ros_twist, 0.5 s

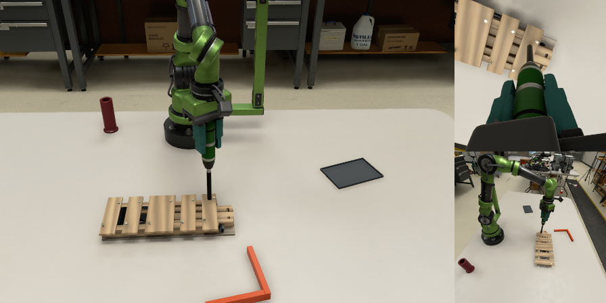R 384 65 212, 0 0 -100, -56 83 0, 31. Camera 1177 86 723, -83 2 -56, 3 100 0

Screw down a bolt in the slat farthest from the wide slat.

twist: {linear: {x: -0.023, y: 0.017, z: -0.009}, angular: {x: 0.00, y: 0.00, z: 0.00}}
gripper: {position: 0.000}
